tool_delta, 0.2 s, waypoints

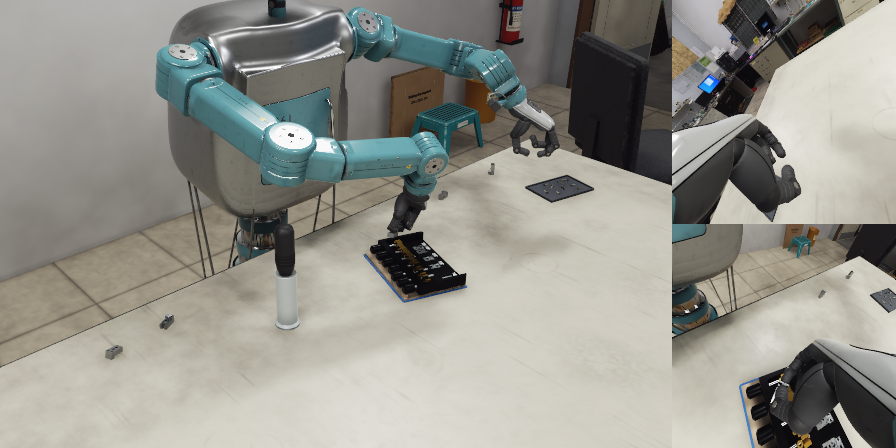R 124 767 1353, -44 87 -21, 43 41 81, 0, tips 18 37 106, 19 57 107, 7 45 63. L 449 662 1528, -1 100 0, -99 -1 14, 7, tips 18 -32 106, 18 -63 108, 6 -44 75. Base. Camera 823, 0 48 88, 100 0 0

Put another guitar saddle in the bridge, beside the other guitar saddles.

R484520491493513529501t500504498i500496498m500500500 L500500500500500500501t500500500i500500500m500500500 B500500500
